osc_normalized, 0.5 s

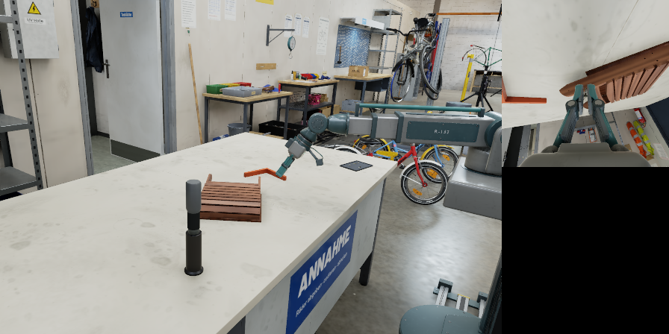R 692 282 99, 45 27 -85, -26 95 17, 6. Base. Camera 84 1434 540, 51 -80 -31, -83 -55 4

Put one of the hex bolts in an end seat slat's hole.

[0.087, 0.424, -0.071, -0.140, -0.173, 0.322, 0.93, 0.000, 0.000, 0.000]
